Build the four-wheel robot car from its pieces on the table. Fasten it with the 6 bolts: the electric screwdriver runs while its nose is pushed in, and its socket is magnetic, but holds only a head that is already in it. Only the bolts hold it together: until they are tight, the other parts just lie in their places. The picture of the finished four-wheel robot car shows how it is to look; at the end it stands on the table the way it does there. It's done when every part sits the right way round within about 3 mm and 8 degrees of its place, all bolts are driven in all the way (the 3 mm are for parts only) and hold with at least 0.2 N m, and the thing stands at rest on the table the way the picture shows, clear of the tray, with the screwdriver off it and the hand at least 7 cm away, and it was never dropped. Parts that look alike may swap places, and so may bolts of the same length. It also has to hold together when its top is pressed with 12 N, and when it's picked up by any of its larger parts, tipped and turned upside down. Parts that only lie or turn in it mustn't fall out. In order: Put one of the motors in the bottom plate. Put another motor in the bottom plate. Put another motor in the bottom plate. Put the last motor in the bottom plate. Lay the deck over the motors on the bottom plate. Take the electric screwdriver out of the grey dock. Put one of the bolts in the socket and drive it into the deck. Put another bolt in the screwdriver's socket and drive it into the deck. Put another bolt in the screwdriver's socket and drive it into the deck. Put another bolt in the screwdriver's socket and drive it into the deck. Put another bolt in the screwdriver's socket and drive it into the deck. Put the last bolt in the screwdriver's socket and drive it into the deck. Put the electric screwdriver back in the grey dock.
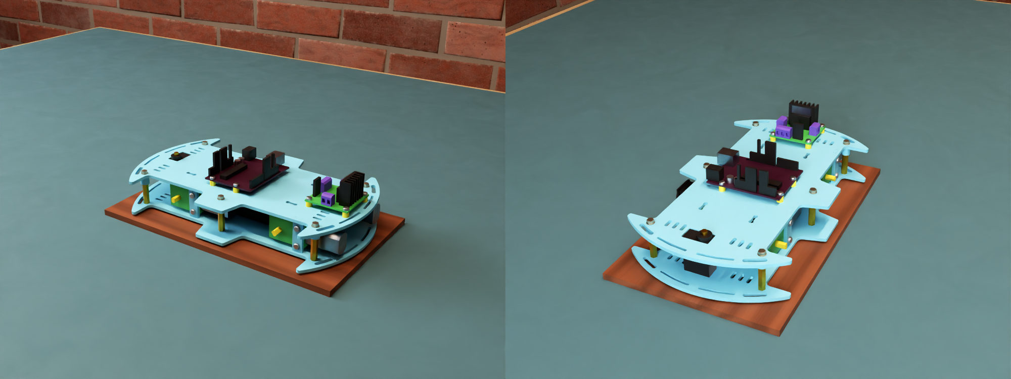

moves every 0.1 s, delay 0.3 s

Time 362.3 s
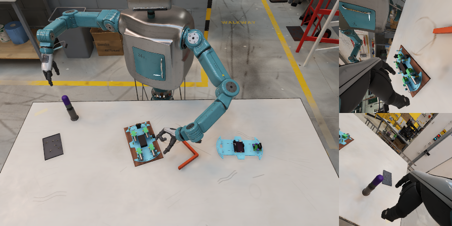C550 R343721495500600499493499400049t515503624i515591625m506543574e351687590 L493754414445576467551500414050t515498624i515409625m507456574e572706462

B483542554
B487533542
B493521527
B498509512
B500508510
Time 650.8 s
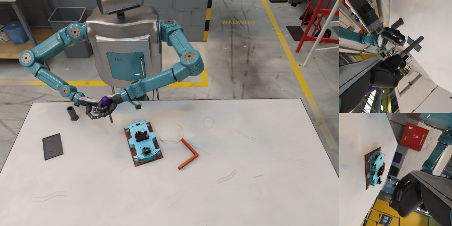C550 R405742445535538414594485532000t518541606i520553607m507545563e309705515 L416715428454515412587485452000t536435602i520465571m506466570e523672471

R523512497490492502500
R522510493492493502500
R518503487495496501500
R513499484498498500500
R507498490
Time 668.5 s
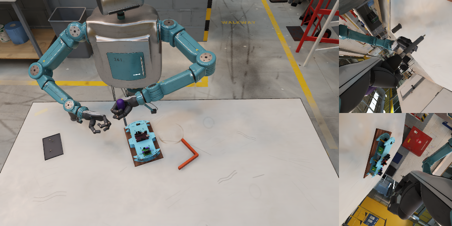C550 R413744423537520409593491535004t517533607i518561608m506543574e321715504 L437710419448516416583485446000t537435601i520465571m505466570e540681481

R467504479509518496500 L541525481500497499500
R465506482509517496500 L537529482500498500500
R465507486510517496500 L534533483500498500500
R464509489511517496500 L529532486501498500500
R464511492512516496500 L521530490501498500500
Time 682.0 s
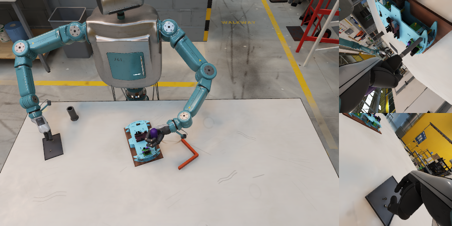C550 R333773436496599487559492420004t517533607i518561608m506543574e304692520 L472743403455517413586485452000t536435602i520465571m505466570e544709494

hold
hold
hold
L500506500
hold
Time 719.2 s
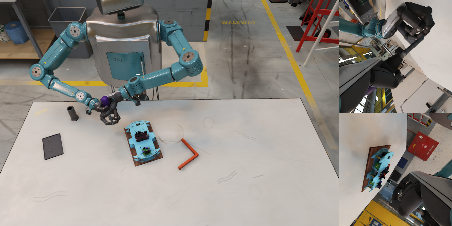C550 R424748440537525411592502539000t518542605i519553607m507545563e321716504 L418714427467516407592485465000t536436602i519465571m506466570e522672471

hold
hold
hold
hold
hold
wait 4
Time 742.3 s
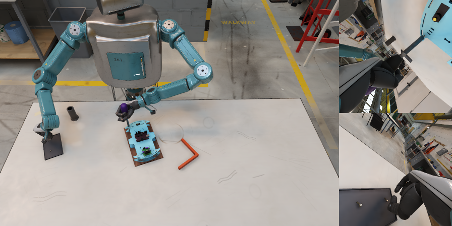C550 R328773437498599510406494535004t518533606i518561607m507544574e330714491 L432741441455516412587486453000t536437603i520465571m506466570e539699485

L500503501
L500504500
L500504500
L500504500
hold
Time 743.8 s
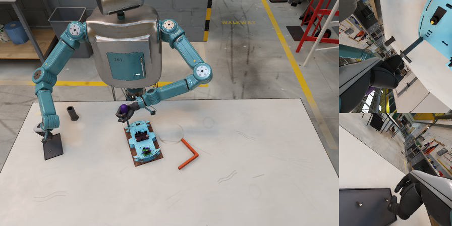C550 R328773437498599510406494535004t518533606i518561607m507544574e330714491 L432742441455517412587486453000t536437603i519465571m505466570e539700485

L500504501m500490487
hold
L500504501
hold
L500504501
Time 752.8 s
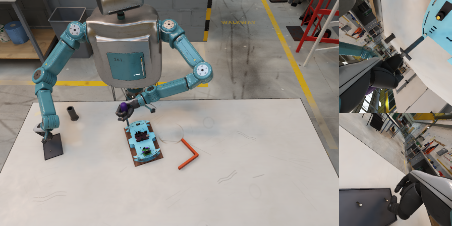C550 R328773437498599510406494535004t518533606i518561607m507544574e330714491 L433739441459516410589486457000t536437603i520465572m505466570e539698484

hold
hold
hold
hold
Li502489484
hold
hold
hold
hold
hold
hold
hold
Lm500491487
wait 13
Lm499491486
hold
hold
hold
hold
Li502489483m500491487
hold
hold
Lm501491487
hold
hold
hold
hold
hold
hold
hold
hold
Li502489484
hold
hold
hold
hold
hold
hold
hold
hold
Lm500490487
hold
hold
hold
hold
hold
hold
hold
hold
hold
hold
Li503489484
hold
hold
hold
hold
hold
hold
Li502489484
hold
hold
Lm499491487
hold
hold
hold
hold
Lm500491487
hold
hold
hold
Lm501491487
hold
hold
hold
hold
Li502488484
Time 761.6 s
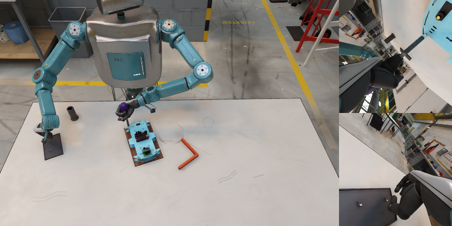C550 R328773437498599510406494535004t518533606i518561607m507544574e330714491 L433739441459516410589486457000t536437603i520465571m506466570e539698484

hold
hold
hold
hold
Lm500491487
hold
hold
hold
hold
hold
hold
hold
Lm499491487
hold
hold
hold
hold
Lm500491487
hold
hold
Lm501491487
hold
hold
hold
hold
hold
hold
hold
hold
hold
hold
hold
hold
Lm500491487
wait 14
Lm499491487
R500504500
R500512500501499500500
R500518501
R501519501501499501500
R500516501501499501500 Lm500491487
R500512501
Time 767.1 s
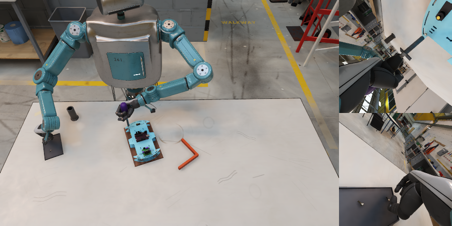C550 R328776437498599511406494534004t518533606i518561607m507544574e331715491 L433739441459516410589486457000t536437603i520465571m505466570e539698484

R500508500 Lm501491487
hold
hold
hold
hold
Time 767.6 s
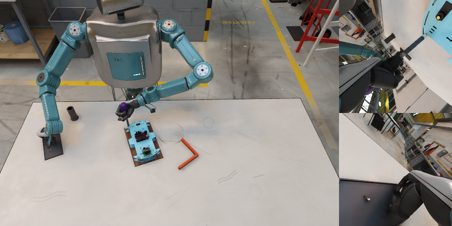C550 R328783438497599512406493533004t518533606i518561607m507544574e334718491 L433739441459516410589486457000t536437603i520465571m505466570e539698484

hold
R500501501
R501503501
hold
R500500500
R500500500
R500501500t500502501i500498501
R500502500t500501500i500499500m500500499
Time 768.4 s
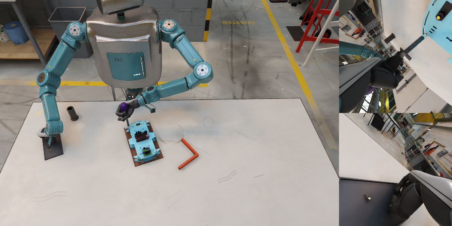C550 R328784438497599512406493533004t518533606i518561607m507544574e334718491 L433739441459516410589486457000t536437603i520465571m506466570e539698484

Rt500504499i500497499m500500497
Rt501505498i501495497
Rm500500497
Rt501503499m500500497
Rt500500501i500500501m500500497
Rt500501500i500499500m500500497
Rt500502500i500498500m500500497
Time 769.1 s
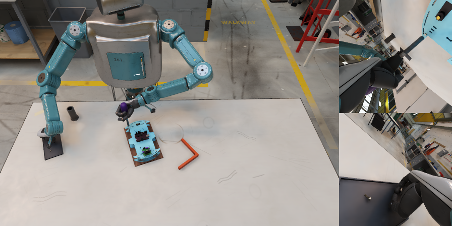C550 R328784438497599512406493533000t518538604i519556605m507544571e335718491 L433739441459516410589486457000t536437603i520465571m506466570e539698484

Rt500503499i500497499m500500497 Lm500491487
Rm500500497
R500501500t500503499i500497499m500500497
R500502500 Li502488485
Rm500501498
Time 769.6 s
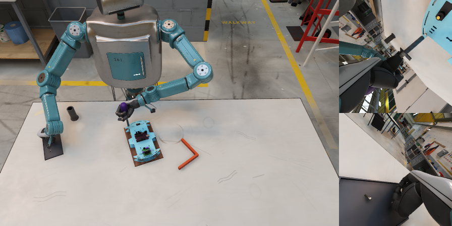C550 R328784438497599512406493533000t518540604i519554606m507544567e335718491 L433739441459516410589486457000t536437603i520465571m506466570e539698484

hold
hold
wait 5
Re522530512
R500501500 Li502489484
R498501505t500503499i501496499
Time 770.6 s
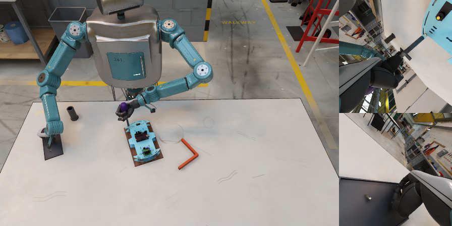C550 R328784438496599512406493533000t518541604i519554606m507545563e335718491 L433739441459516410589486457000t536437603i520465572m506466570e539698484

R499499503
hold
R500497500t500504498
R499495500t500505498i500496498
R499492499
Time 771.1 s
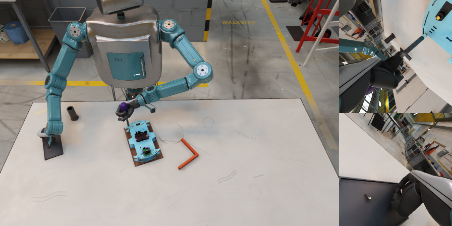C550 R328784438497599512406493533000t518540605i519554607m507545563e340726494 L433739441459516410589486457000t536437603i520465572m506466570e539698484

R500490499e491491497
R500488499e485483495
R500486500e482478493
R500484500e484477493 Lm499491486
R500485500e486478494
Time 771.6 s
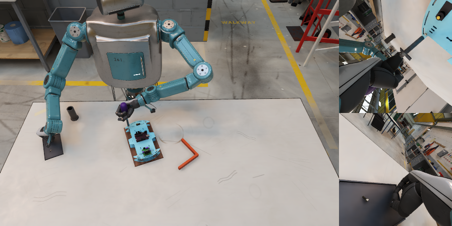C550 R328781438497599512406493533000t518541605i519554607m507545563e338724494 L433739441459516410589486457000t536437603i520465572m506466570e539698484

R500489501
R499495501e495492498
hold
Lm500491487
hold
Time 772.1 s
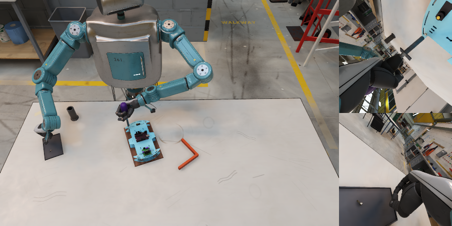C550 R328774438496599512406492533000t518541605i519554607m507545563e330714491 L433739441459516410589486457000t536437603i520465572m505466570e539698484

R501499500 L500499500m501491487
R503498500502496497500 L495493497501501500500
R505496500503492494500 L489485494
R505496500504490493500 L484478490500501500500
R506498500504490492500 L481473488500502500500
R506498500504490492500 L480470486501502500500
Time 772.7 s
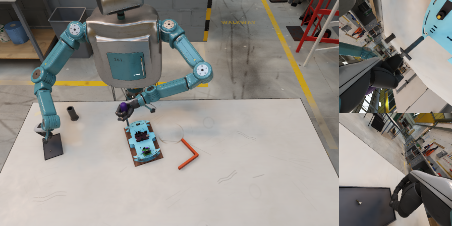C550 R329773438498599513405494531000t518541605i519554607m507545563e330713491 L432738440459516410589486456000t536437603i520465572m506466570e539697484

R506498500503490493500 L480468486501502499500
R506499500503490493500 L482471486501502499500
R506499500504489492500 L485475488e486476491
R505499500504489492500 L488480490500501500500e488481493
R505498500503490493500 L490484493500501500500
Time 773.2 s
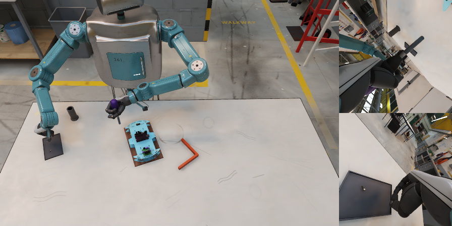C550 R332772438507598520401504515000t518541605i519554607m507545563e327711492 L423726434456515411588486454000t536437603i520465572m506466570e531685476

R505498500503490493500 L494491496
R506498500504490492500 Li502489483
R506499500504490493500 L500499500
R506499500503490493500t501504498
R506499499503490493500
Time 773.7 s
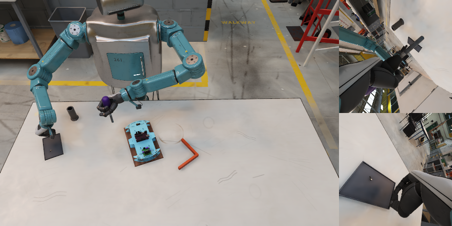C550 R335771438516594529402518495000t518541605i519554607m507545563e325710493 L416715429454516412587486452000t536437603i520465572m506466570e525677472

R506498499504490492500
R507498499504490492500
R507498499503490493500
R506499500503490493500
R506499500504490493500
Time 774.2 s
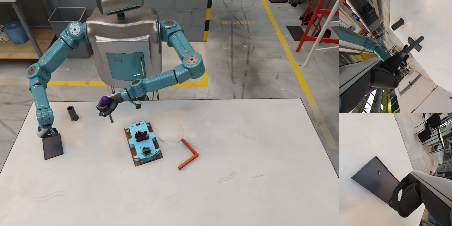C550 R339770439521589540408532478000t518541605i519554607m507545563e325709493 L416714429454515412587486452000t536437603i520465571m506466570e525677472

R506499499504490493500
R507499499504490492500
R507499499503490492500
R507499499503490493500 L500499500m500490487
R507499499504489493500 Li502489484
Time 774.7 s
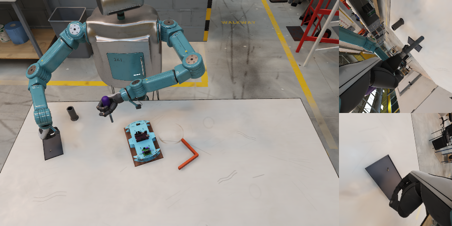C550 R342769439524583550418545465000t518541605i519554607m507545563e325708492 L416714429454515412587486452000t536437603i520465571m506466570e525677472

R507499500504489493500
R506499500503490493500
R506499501503490492500e502496497
R506499501503490492500
R507498500503490493500
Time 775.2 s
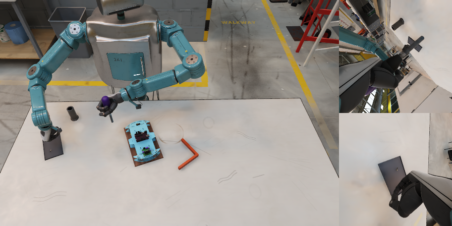C550 R346768439524576561433558454000t518541605i519554607m507545563e327708490 L416714428454515412587486452000t536437603i520465571m506466570e525677472

R507499500502490493500
R507499500501489493500
R507499500501489493500
R508498500501489492500
R508498500500490492500
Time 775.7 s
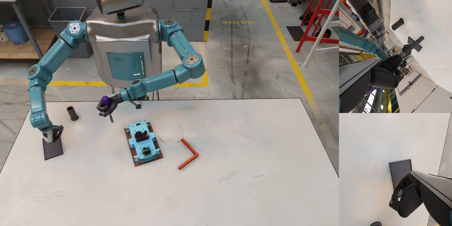C550 R350767439522569569451569446000t518541605i519554607m507545563e328707488 L416714428454515412587486452000t536437603i520465571m506466570e525677472

R508498500499490493500
R507498501499489493500
R508498500499489492500i501495497
R508498500498490492500
R508498501497490492500
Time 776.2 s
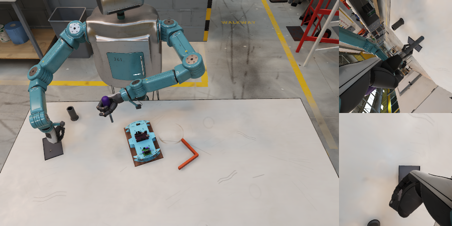C550 R353767440517566573472574439000t518541605i519554607m507545563e329707488 L416714429454515412587486452000t536437603i520465571m506466570e525677472

R507498501497490493500
R507498501497490493500
R508498501498490492500
R508498501498490492500
R508498500497490492500
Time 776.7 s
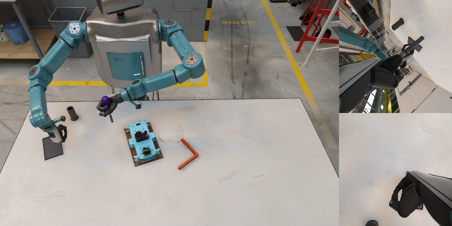C550 R357766440511567573495574433000t518541606i519553607m507545563e328708489 L416714429454515412587486452000t536437603i520465571m506466570e525677472

R507498500497490493500
R507498501497490493500 Lm499491487
R508498501497490492500
R508498501497490492500
R508498501498490492500
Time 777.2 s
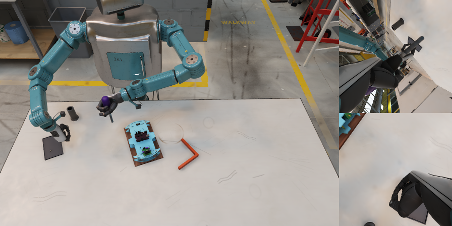C550 R361765440507569572518570431000t518541606i519553607m507545563e328709490 L416714429454515412587486452000t536437603i520465571m506466570e525677472

R508498501498489493500
R507498501497490493500 Lm500491487
R507498501497490492500
R507497501497490492500
R508497501497490492500 Lm501490487
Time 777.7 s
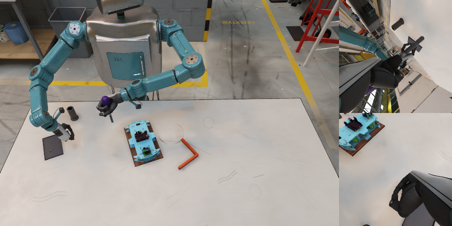C550 R365764441503572570540563434000t518541606i519553607m507545563e329710490 L416714429454515412587486452000t536437603i520465571m505466570e525677472

R509498501497490493500
R508498501497489493500
R508498501497489492500
R507498501496490492500
R508498501496491493500
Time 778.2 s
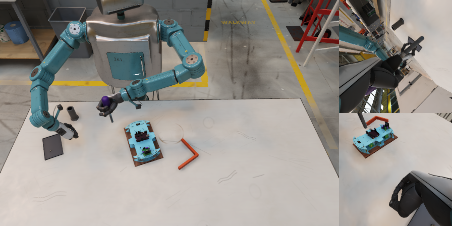C550 R369763441501575566559553439000t518541606i519553607m507545563e329711490 L416714429454515412587486452000t536437603i520465571m505466570e525677472

R508497501495491493500
R508497502494490493500
R508497502494491493500e497500502
R508497501494492493500
R508497501493492494500
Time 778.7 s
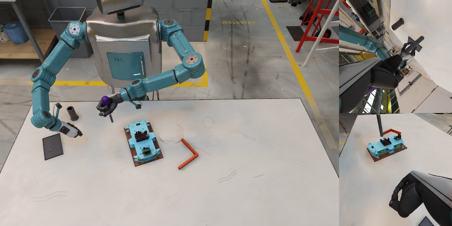C550 R373761441500580561577539449000t518541606i519553607m507545563e331712490 L416714429454515412587486452000t536437603i520465571m506466570e525677472

R508497501492492494500
R508498502491492494500
R508498502491493493500
R508497502491493493500
R508497502491493494500 Lm500491487
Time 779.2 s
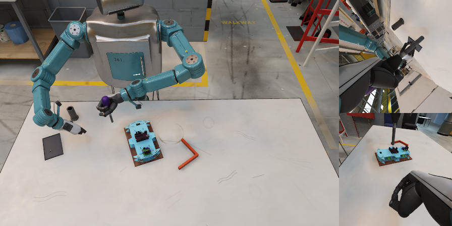C550 R378760442501587550588523459000t518541606i519553607m507545563e329713491 L416714429454515412587486452000t536437603i520465571m506466570e525677472

R508497502490494494500
R508498503491494494500
R508498502491493494500
R508498502490493494500
R508498503490493494500
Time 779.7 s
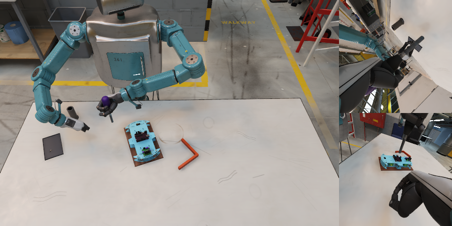C550 R382759442506593535595506468000t518541606i519553607m507545563e327715495 L416714428454515412587486452000t536437603i520465571m506466570e525677472

R508498503491494493500
R508498502491494493500
R507498502491493494500
R507497502490493494500
R507498502491494494500
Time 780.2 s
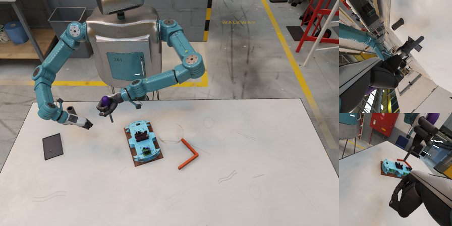C550 R387758443514597520598490480000t518541606i519553607m507545563e326717499 L416714429454515412587486452000t536437603i520465571m506466570e525677472

R504499501494496496500
hold
hold
hold
hold
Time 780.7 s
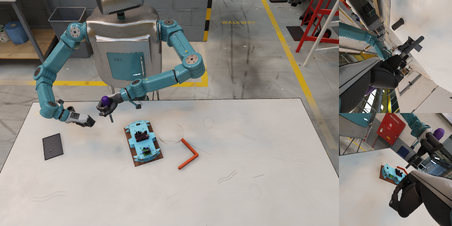C550 R390757444522597507597478493000t518541606i519553607m507545563e325719502 L416714429454515412587486452000t536437603i520465571m506466570e525677472

R502499500498499499500
R505498501495496497500 Li503488484m499491487
R507498502492494495500
R507499502490494494500
R508499502489494495500
R508498502489494495500
R508498502489495495500t500504499 Lm500491487
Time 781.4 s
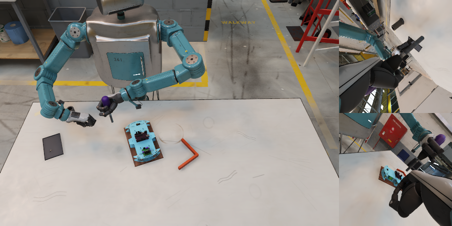C550 R392756444527596501596473500000t518541606i519553607m507545563e326720503 L416714429454515412587486452000t536437603i520465571m505466570e525677472

R508498502489495496500
R508499502489496496500
R509499502488496497500
R509499502488497497500i501495496 Li502488484
R509499502487497497500 Lm501491487
